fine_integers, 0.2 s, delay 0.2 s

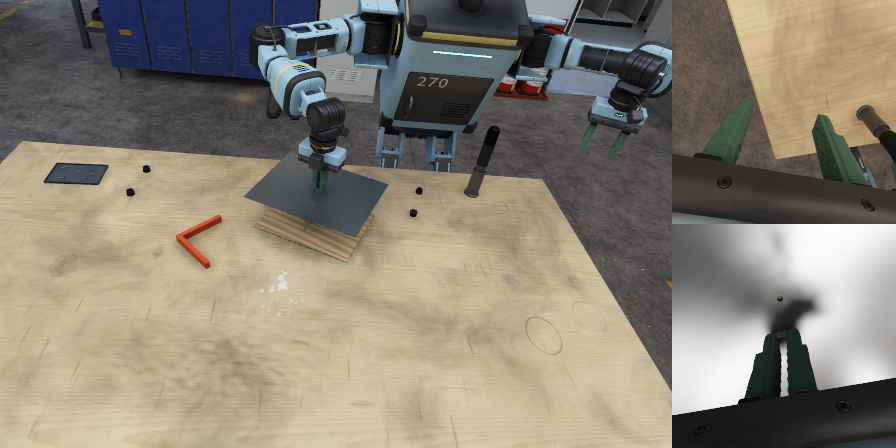R 474 -387 125, 0 0 -100, 42 91 0, 8. L 481 297 298, 0 0 -100, -43 -90 0, 56. Base. Camera 1443 -430 837, -75 8 -65, 2 100 10
47435,-38691,12484,6748,30659,10,752,48081,29708,29812,-30638,6926,-15,5551,0,0,0

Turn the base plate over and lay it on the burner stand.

47418,-38611,12243,6749,30666,21,0,48058,29730,29815,-30640,6927,-19,5552,-7,-10,0
